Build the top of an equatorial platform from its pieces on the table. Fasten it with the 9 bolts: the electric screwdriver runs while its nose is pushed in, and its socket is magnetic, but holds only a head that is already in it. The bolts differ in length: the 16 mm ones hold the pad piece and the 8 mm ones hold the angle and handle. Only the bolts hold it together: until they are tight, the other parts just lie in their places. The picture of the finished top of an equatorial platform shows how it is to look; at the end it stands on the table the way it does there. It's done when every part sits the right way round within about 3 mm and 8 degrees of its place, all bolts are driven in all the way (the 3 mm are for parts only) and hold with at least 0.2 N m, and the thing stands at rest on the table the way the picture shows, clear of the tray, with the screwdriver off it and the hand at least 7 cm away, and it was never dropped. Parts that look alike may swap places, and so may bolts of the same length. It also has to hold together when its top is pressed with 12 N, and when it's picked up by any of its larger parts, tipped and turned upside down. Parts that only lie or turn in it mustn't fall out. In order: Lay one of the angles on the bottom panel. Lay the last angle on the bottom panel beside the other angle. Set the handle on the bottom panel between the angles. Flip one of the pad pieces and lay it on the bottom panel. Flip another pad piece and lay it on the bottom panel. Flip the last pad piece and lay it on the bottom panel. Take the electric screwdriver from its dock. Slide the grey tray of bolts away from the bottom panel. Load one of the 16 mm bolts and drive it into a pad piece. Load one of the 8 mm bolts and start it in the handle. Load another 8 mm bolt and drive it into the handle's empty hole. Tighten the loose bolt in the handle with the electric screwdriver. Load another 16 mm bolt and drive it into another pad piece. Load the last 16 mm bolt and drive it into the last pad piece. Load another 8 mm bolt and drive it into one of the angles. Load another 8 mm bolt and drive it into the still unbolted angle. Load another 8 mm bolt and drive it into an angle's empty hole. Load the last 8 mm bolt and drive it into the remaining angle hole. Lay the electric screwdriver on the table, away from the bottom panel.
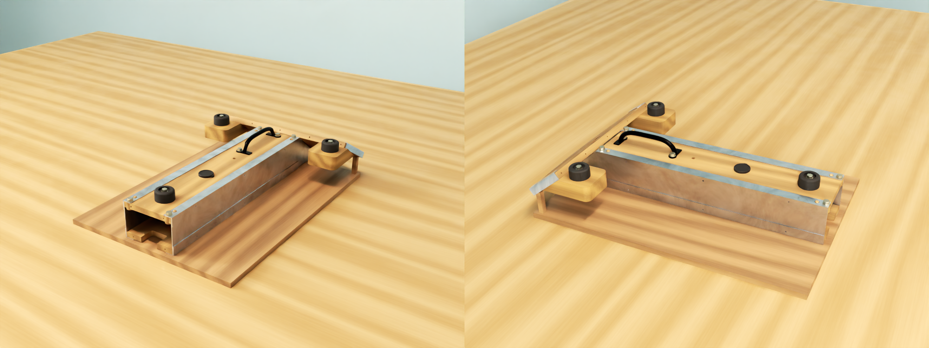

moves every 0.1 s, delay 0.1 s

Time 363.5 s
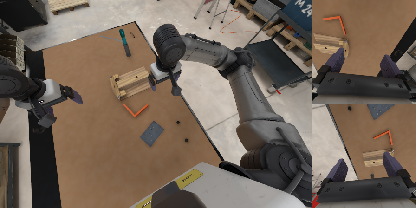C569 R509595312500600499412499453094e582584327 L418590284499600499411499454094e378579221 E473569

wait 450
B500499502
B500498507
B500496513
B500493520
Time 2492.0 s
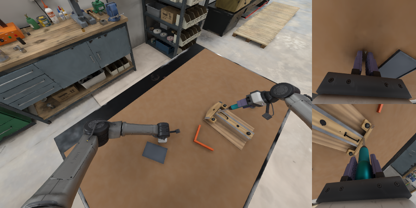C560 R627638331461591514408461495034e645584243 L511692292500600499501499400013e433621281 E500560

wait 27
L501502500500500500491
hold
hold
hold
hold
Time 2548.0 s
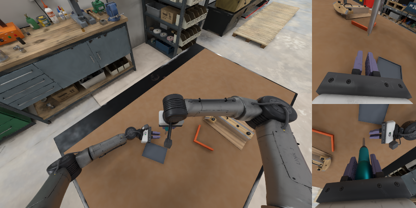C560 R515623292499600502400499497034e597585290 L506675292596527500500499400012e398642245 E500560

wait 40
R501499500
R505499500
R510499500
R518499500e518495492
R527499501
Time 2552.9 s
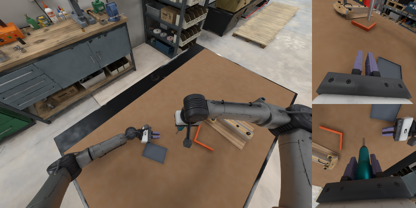C560 R534623293499600502400499497034e614584281 L506676292596527500500499400012e398642244 E500560

R546501502
R545501502
R546502500
R547502499e531491460
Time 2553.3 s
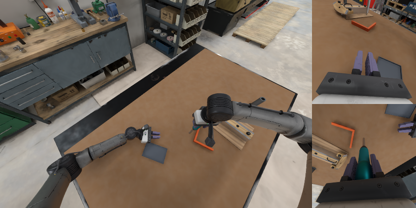C560 R555624294499600502400499497034e630582266 L506675292596527500500499400012e398642244 E500560

R548500501
R549499503
R548500503
R548501502
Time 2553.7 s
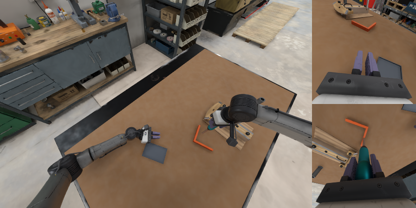C560 R576623293499600502400499499034e642577246 L506674291596527499499499400012e398640244 E500560

R546501501
R545500500
R544499501
R544500502
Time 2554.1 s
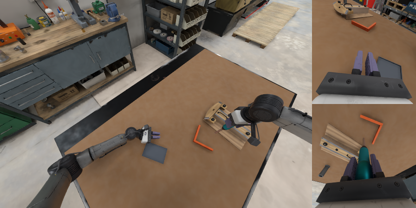C560 R596624293499600502400499499034e649574230 L506674291596527499499499400012e398640245 E500560

R546500502
R547499501
R547498501
R547499501
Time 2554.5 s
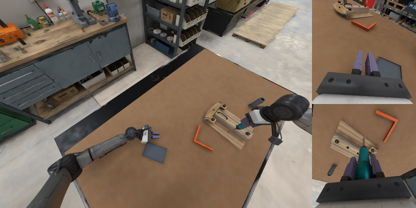C560 R617624294499600502400499499034e652571219 L506674291596527499499499400012e398640244 E500560

R547502501
R546504501
R545504502
R544503503
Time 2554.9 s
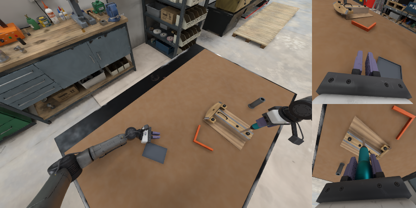C560 R637625294499600502400499499034e653570213 L506674291596527499499499400012e398640244 E500560

R544502503
R544502503
R538505502
R530508501
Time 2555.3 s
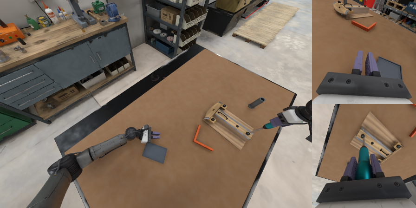C560 R657627295499600502400499499034e653570213 L506674291596527499499499400012e398640244 E500560

R519510501
R511510501
R505508500
R502505499
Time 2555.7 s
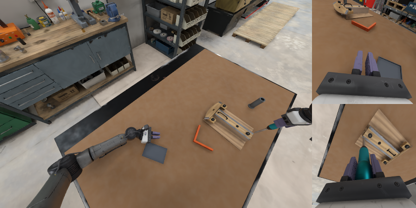C560 R665632296500600502400500499034e652571214 L506674291596527499499499400012e398640244 E500560

R501502499
hold
R500499500
hold
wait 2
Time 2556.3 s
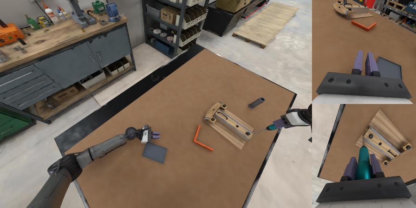C560 R665633295500600502400500499034e652571214 L506674291596527499499499400012e398640244 E500560

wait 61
R500500500
R500502501
R500504501
R500505501
R500504500
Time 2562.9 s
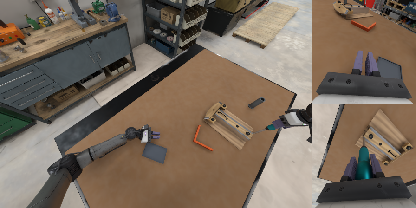C560 R665634295500600502400500499034e652571215 L506674291596527499499499400012e398640244 E500560

R501503500
R501502500
R501502500
hold
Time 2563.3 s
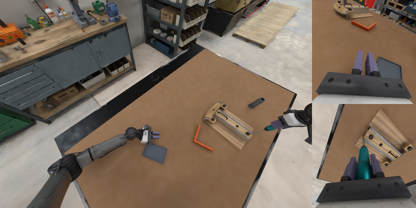C560 R665636295500600502400500499034e652572215 L506674291596527499499499400012e398640244 E500560

hold
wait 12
R500501500
R500503500
hold
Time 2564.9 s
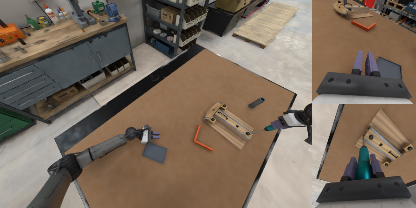C560 R665637295499600502400500499034e652572215 L506674291596527499499499400012e398640244 E500560

hold
hold
hold
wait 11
R500504500
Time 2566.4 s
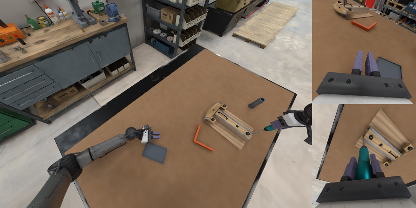C560 R665637295499600502400499499034e652572215 L506674291596527499499499400012e398640244 E500560

R500505499
R500505499
R500505500
hold
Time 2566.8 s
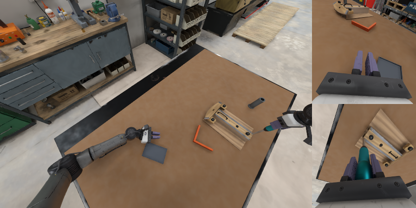C560 R665637295499600502400499499034e652572215 L506674291596527499499499400012e398640244 E500560

hold
R500504500501500499500
hold
R500504499
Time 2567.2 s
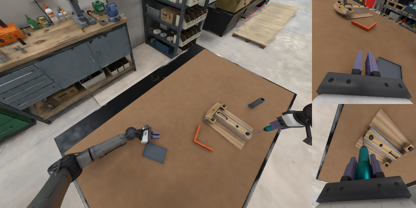C560 R665638295499600502400499499034e652572216 L506674291596527499499499400012e398640244 E500560

hold
R500505500
hold
hold
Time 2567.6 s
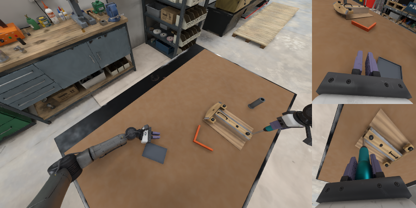C560 R665638295499600502400499499034e652572215 L506674291596527499499499400012e398640244 E500560

hold
hold
hold
R500505500
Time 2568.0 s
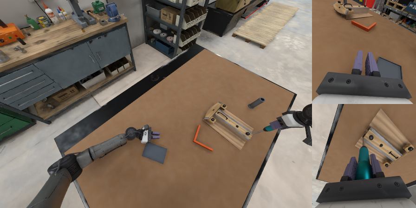C560 R665638295499600502400499499034e652572215 L506674291596527499499499400012e398640244 E500560

hold
hold
hold
hold
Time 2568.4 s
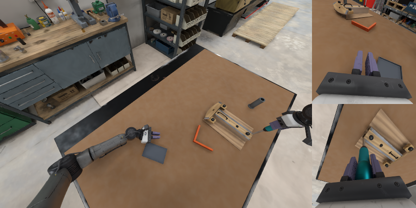C560 R665638295499600502400499499034e652572215 L506674291596527499499499400012e398640244 E500560

hold
hold
hold
hold
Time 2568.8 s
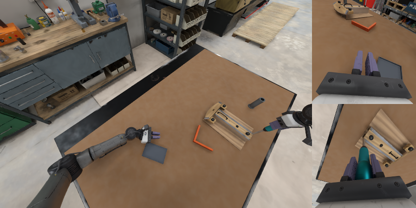C560 R665638295499600502400499499034e652572215 L506674291596527499499499400012e398640244 E500560

hold
hold
hold
hold
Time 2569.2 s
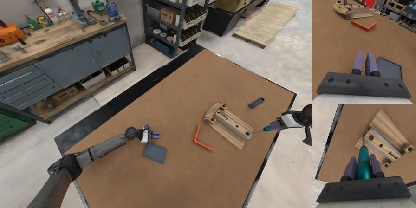C560 R665638295499600502400499498034e652572215 L506674291596527499499499400012e398640244 E500560

hold
R499504501
hold
hold
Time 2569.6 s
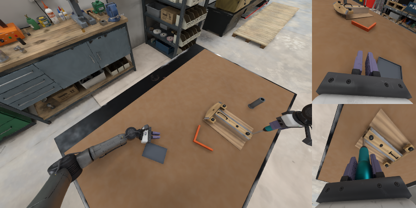C560 R665638295499600502400499499034e652572216 L507674291596527499499499400012e398640244 E500560

R500504500
hold
hold
hold
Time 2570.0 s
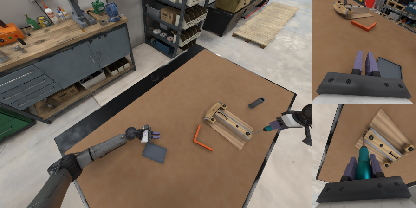C560 R665638295499600502400499499034e652572216 L506674291596527499499499400012e398640244 E500560

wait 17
R500503500
R500501500
R499499500
R495500500500500496500
R490500501500500493500
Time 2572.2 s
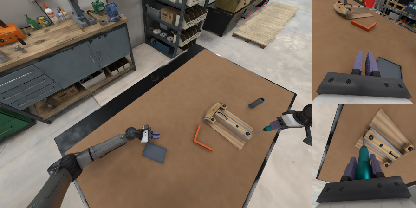C560 R665638295500600502400500499034e652572215 L506674291596527499499499400012e398640244 E500560

R487501501500500490500
R485501501501500489500
R485502501501500488500
R485503501500500488500
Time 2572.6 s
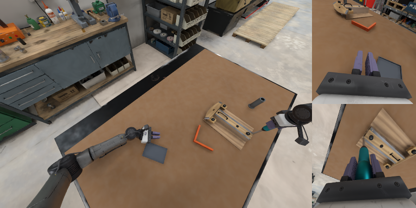C560 R659638295514599501401514499034e652572215 L506674291596527499499499400012e398640245 E500560

R485504501500500488500
R484504500500499488500
R484504499500499488500
R485503500500500489500
